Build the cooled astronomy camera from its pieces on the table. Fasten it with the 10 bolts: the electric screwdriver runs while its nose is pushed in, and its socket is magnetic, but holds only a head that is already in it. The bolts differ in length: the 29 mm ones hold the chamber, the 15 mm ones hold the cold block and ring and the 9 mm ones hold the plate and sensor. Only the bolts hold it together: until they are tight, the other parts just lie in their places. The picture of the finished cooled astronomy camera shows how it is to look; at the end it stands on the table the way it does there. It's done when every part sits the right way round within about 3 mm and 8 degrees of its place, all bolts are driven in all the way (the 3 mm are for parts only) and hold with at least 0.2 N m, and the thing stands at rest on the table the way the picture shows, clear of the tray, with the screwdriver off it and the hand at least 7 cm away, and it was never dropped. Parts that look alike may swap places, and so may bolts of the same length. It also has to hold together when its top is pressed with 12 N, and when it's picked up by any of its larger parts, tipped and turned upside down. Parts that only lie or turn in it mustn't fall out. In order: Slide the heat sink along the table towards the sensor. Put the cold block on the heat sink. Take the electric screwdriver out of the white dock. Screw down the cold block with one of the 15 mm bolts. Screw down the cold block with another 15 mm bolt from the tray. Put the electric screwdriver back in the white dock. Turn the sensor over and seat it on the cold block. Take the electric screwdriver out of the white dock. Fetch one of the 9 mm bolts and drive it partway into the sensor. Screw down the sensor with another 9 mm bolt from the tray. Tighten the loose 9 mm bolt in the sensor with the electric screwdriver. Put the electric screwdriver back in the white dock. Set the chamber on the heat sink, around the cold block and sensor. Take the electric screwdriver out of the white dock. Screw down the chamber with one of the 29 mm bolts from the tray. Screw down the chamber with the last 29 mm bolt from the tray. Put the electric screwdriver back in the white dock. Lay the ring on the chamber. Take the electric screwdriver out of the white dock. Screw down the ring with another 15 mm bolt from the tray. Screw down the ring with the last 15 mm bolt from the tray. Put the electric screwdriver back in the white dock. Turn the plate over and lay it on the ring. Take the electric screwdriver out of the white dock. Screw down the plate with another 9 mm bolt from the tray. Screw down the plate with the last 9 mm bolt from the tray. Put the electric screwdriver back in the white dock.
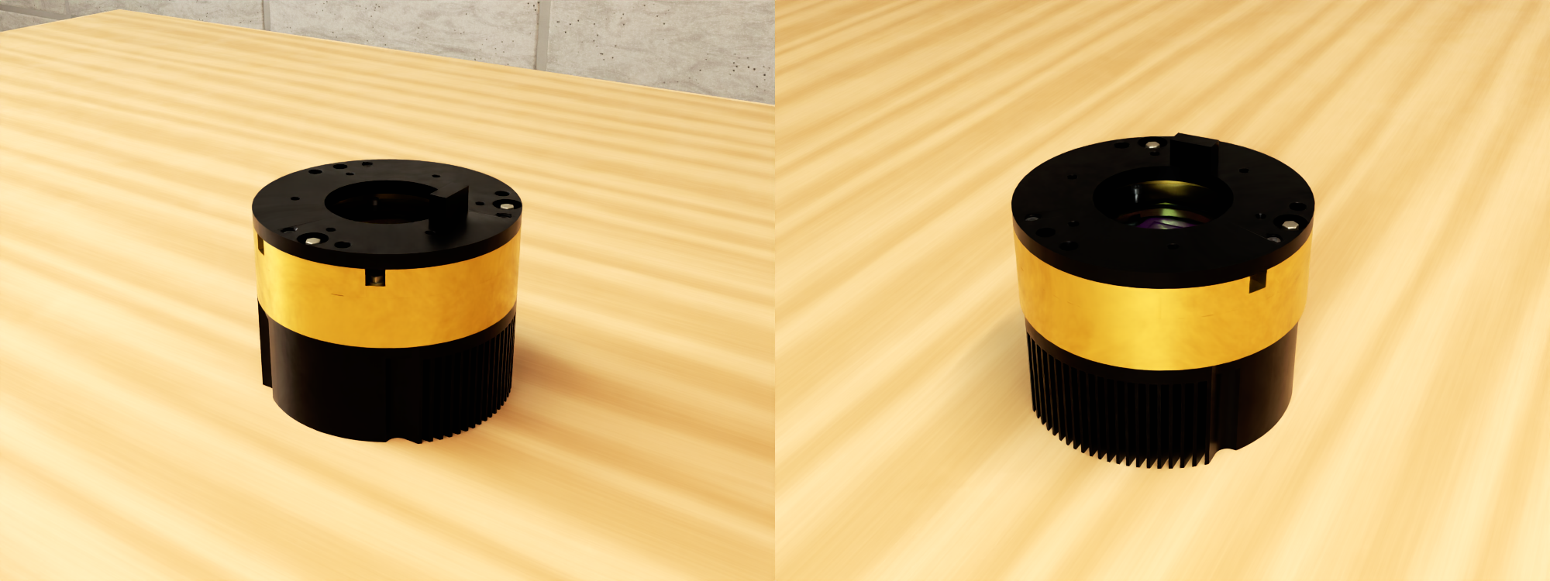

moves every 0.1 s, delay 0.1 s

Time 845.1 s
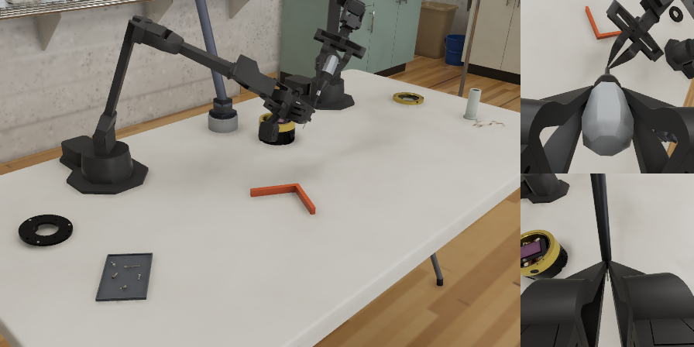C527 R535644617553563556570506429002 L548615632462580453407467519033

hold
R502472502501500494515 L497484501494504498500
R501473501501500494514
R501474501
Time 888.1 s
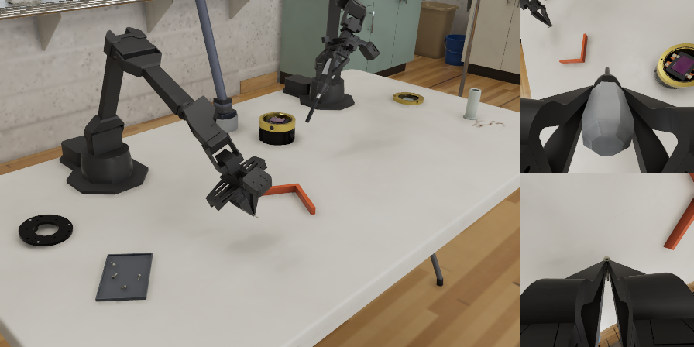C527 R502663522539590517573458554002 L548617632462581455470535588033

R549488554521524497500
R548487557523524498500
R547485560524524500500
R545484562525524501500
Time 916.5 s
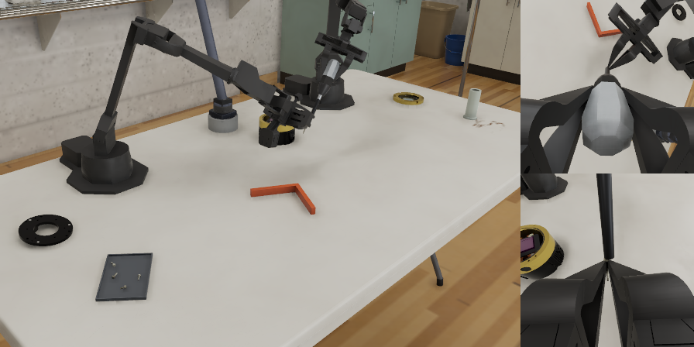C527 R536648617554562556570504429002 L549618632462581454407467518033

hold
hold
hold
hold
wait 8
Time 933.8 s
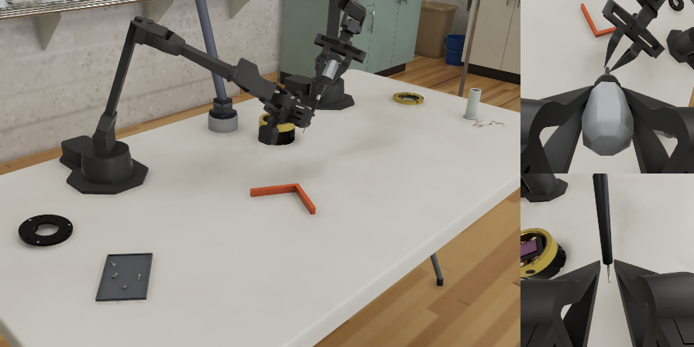C527 R536647618553563556569506428016 L548618632462581455408471526033

hold
hold
hold
hold
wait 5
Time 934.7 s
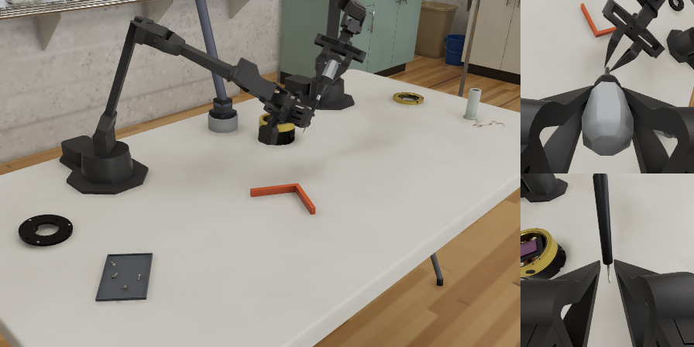C527 R536647618553563556569506428016 L548618632462581455408471526033

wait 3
R499475498 L499487499
R494471492499499495500 L499488498
R489468484497498494514 L497488498496502500500
R486467473493495491500 L494488499497504498500
R487468462487491487500 L487487501497510495500
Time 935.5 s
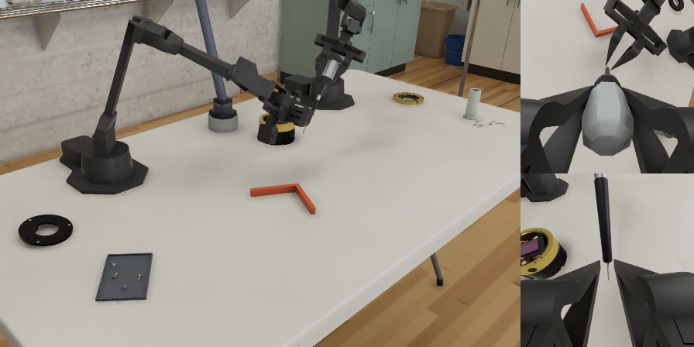C527 R534645616553563556570505428018 L548618632462581455408471527033

R492471450479485481500 L477487503498519490500
R496480442473480479500 L466486506498530485500
R498494438469477479500 L455486510499540479500
R498501434468475480500 L450484514499546476500
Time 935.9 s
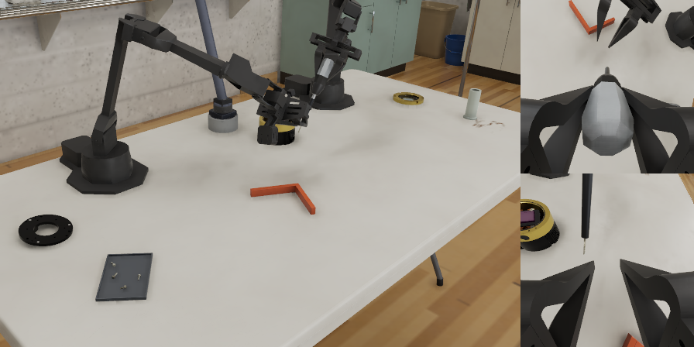C527 R531643603554566552579482441030 L543618633462584462411479542033

R495505431466473481500 L450483517500549475500
R491507427465472483500 L453481520501549474500
R486506427465470484500 L455481524502549474500
R482504426465469486500 L459481527502547474500
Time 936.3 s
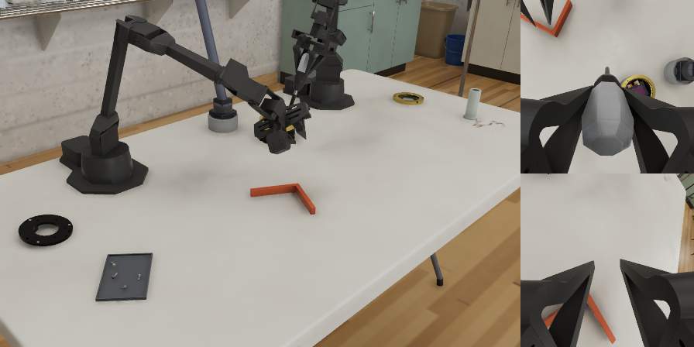C527 R529646583554573543584450479030 L529616638472594481441498581033

R479505425466469487500 L463484528502542477500
R476506425466468489500 L472486526501533482500
R473506426467468491500 L481486521498522489500
R470505428468467492500 L489486515496513494500
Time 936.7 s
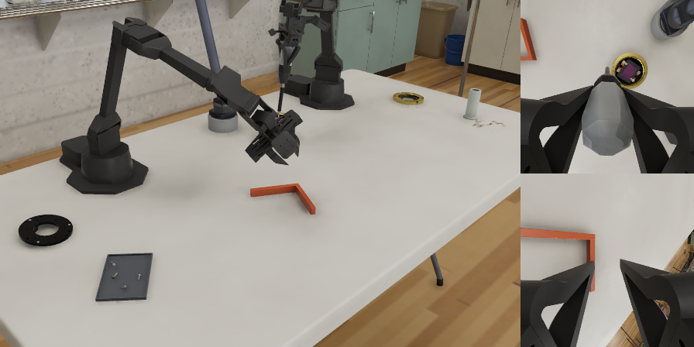C527 R523650560551579532574440530030 L517614646492600495486504599033

R467504430469467494500 L494489509
R466504433471467496500 L498490506496503500500
R465504437473468497500
R463504440474468499500
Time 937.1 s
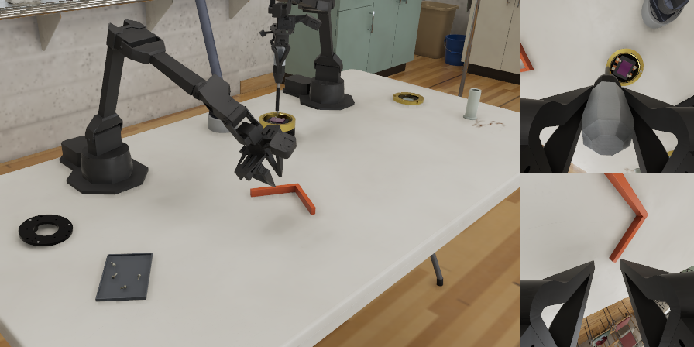C527 R513653539547586523550454573030 L514615649498600496497504600033

R458504440475468500500
R454503441475467501500
R452502440476465502500
R451501442478465503500
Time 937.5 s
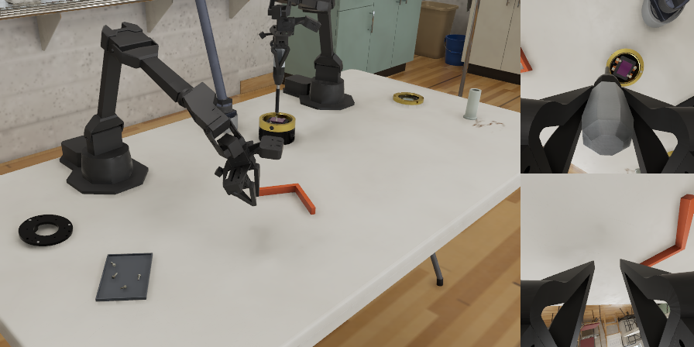C527 R500656521540591514517477596030 L514616649498600497497503600033

R448499446479464505500
R444497450481464506500
R440496453482464507500
R438496455484464507500
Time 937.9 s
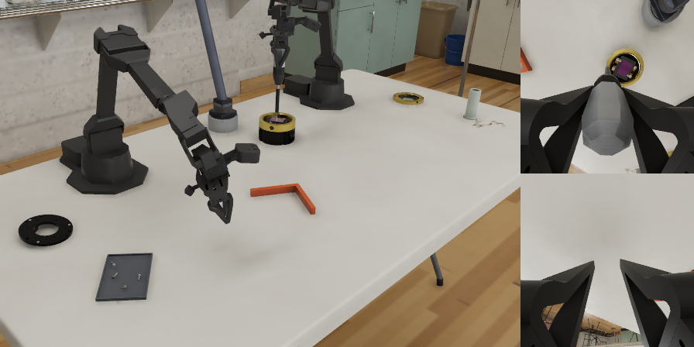C527 R484658505531595507477500597030 L514616649498600497497503600033

R438498457485464508500
R438499459487464509500
R436498461489464509500
R435498465491465510500
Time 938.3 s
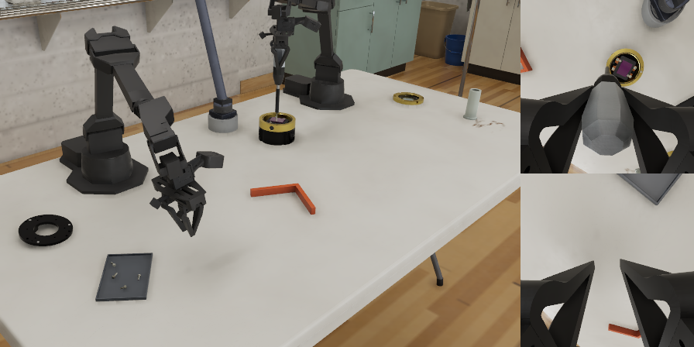C527 R465659492520598503439511578030 L514616649498600497497503600033

R435498469493467509500
R438501474494469509500
R441505478496472509500
R449509482497476508500
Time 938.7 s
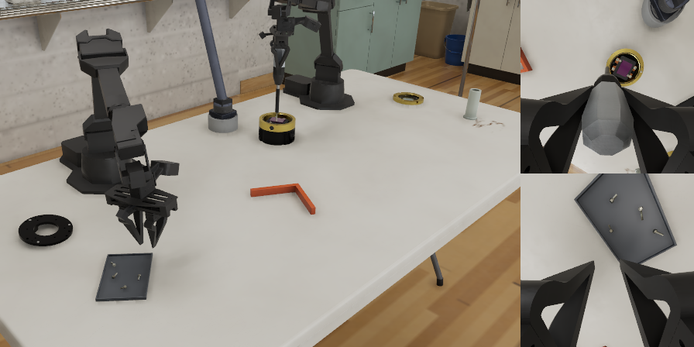C527 R445661483509600501412508548030 L514616649498600497497503600033

R461513487499483506500
R474515491499489503500
R486514494
R493510497
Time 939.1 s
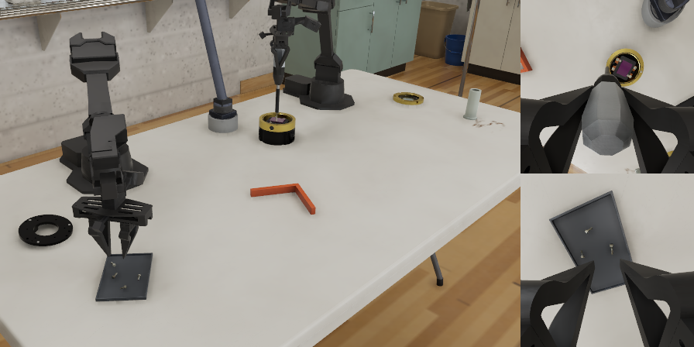C527 R431665479502600500404502526030 L514616649498600497497503600033

R497505498
hold
hold
hold
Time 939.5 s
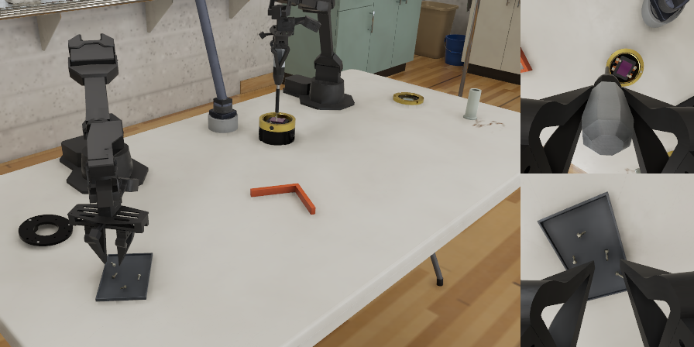C527 R430668478502600500403502525030 L514616649498600497497503600033

hold
hold
hold
hold
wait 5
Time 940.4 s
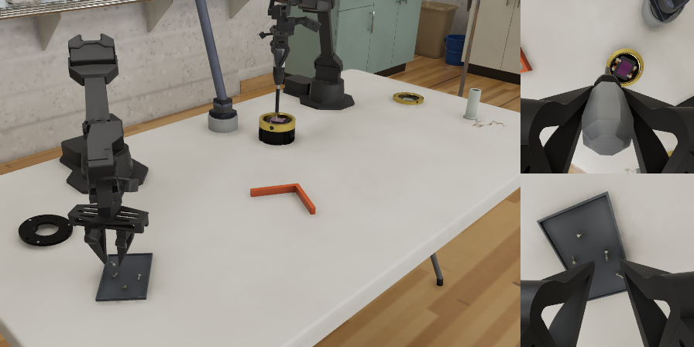C527 R430668478502600500403502525030 L514616649498600497497503600033

hold
hold
hold
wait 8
L503481503
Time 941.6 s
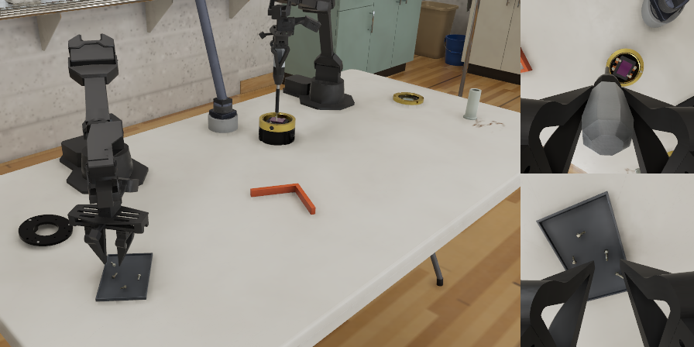C527 R430668478502600500403502525030 L514616649498600497497503600033

L503482503
hold
L503482503
hold
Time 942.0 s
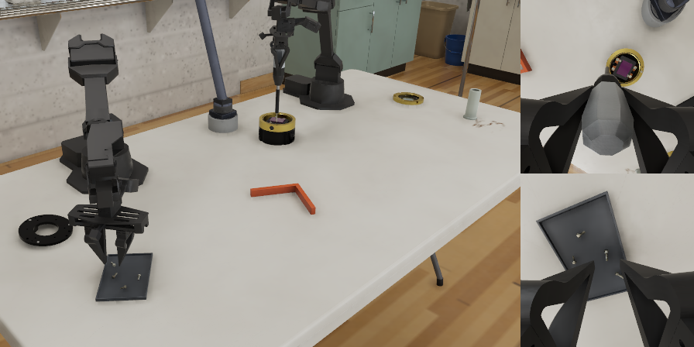C527 R430668478502600500403502525030 L514617649498600497498503600033

L504481504
hold
hold
hold
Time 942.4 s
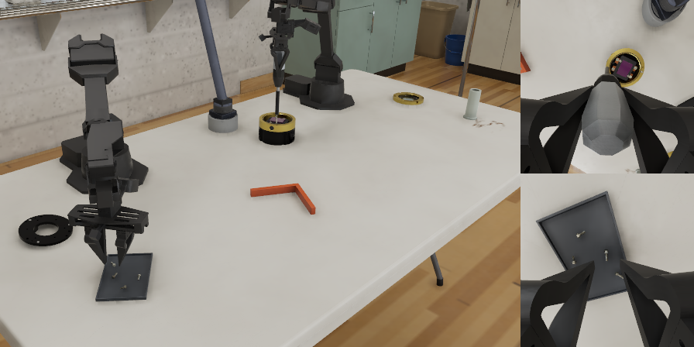C527 R430668478502600500403501525030 L514618649499600497498503600033

hold
hold
hold
hold
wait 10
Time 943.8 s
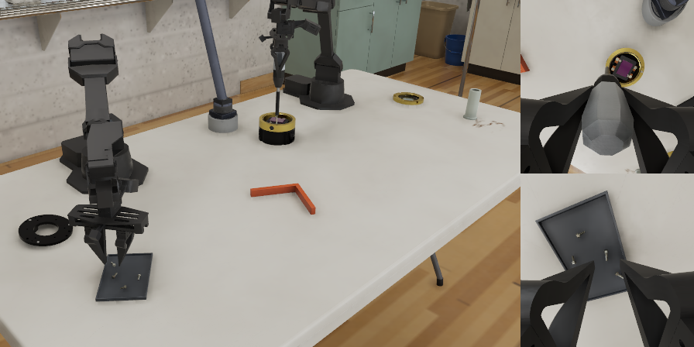C527 R430668478502600500403501525030 L514618649499600497498503600033

hold
hold
hold
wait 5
L503476504
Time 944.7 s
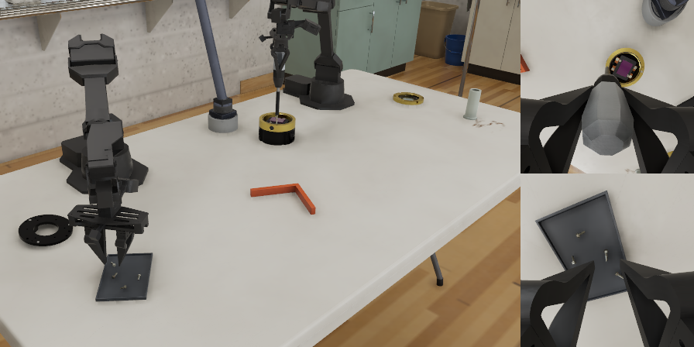C527 R430668478502600501403501525030 L514618649499600497498503600033

L503477504
L502478504
L501478504
L501478505
